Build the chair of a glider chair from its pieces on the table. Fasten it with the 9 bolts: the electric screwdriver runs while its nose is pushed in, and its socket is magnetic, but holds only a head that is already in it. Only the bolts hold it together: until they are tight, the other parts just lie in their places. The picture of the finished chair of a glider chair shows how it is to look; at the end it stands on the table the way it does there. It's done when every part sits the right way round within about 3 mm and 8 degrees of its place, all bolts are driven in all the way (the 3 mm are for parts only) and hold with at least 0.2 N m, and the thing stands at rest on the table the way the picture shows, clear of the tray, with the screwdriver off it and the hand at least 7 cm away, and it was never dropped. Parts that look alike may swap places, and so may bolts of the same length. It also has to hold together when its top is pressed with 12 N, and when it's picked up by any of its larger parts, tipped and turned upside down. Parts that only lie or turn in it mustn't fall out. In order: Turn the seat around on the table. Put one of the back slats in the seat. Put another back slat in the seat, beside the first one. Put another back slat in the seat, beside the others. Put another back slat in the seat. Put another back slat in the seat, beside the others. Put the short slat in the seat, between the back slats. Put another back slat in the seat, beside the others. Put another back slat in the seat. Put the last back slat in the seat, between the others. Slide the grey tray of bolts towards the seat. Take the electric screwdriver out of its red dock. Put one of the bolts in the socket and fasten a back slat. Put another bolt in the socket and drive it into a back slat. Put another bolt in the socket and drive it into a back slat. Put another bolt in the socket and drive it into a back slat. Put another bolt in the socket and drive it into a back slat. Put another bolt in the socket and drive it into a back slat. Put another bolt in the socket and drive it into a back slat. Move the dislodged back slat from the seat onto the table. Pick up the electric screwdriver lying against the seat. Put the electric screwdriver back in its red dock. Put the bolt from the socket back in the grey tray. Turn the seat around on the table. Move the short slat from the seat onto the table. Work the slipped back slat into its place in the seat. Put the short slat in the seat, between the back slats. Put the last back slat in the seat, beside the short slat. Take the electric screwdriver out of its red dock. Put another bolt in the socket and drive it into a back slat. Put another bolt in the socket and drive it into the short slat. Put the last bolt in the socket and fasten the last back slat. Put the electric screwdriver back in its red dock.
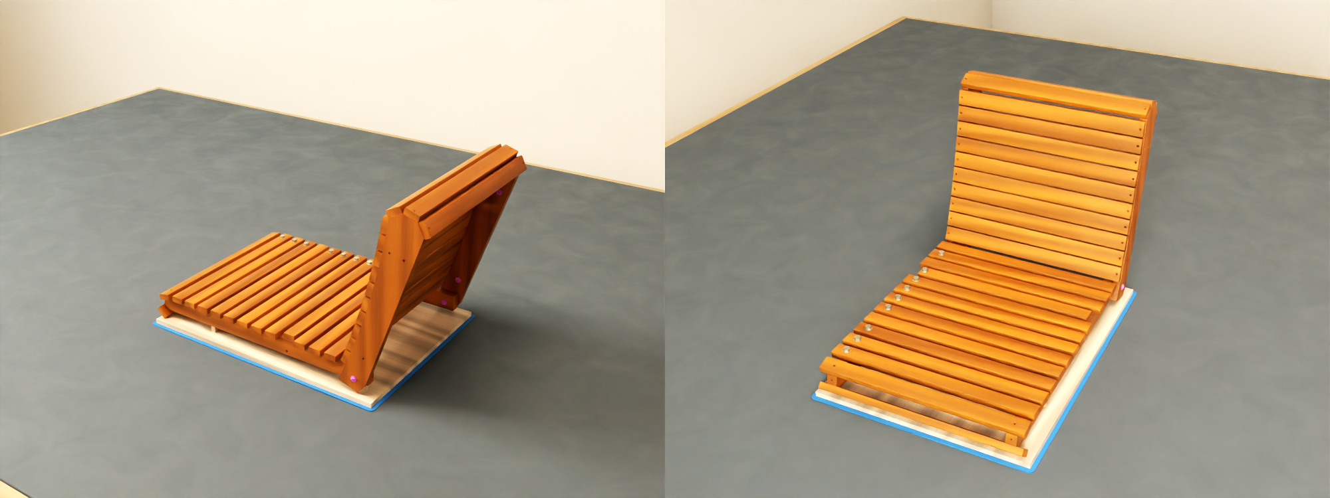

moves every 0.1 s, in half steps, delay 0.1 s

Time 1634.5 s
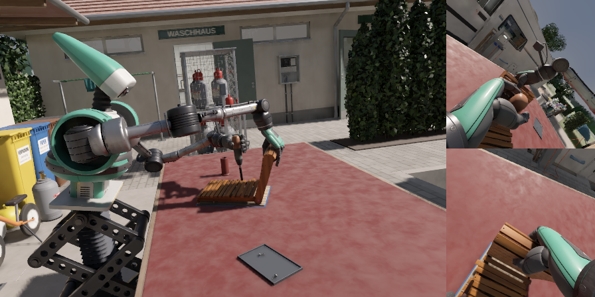C513 R541585544464591520589539478000t516533625i521546622m504544623r489546619l473584610e469531486 L511568559499503400400503501027t515474624i521432625m504432625r488431621l473429609e407594618

hold
hold
hold
L503500499
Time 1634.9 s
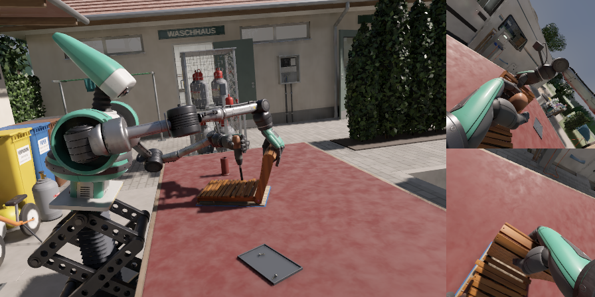C513 R541585544464591519589540478000t516533625i521546622m504544623r489546619l473584610e469531486 L511568559499503400400503501027t515474624i521432625m504432625r488431621l473429609e407594618

Rm501494496
L503500499501500503500
Rm501492496 L503500499
L504500501
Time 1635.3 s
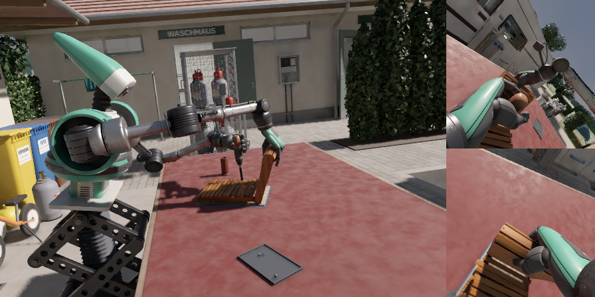C513 R541585544464591519589540478000t516533625i521546622m504545622r488547620l473584610e469531486 L512569559499503400400502501027t515474624i521432625m504432625r488431621l473429609e408593618

L506500499
hold
hold
hold
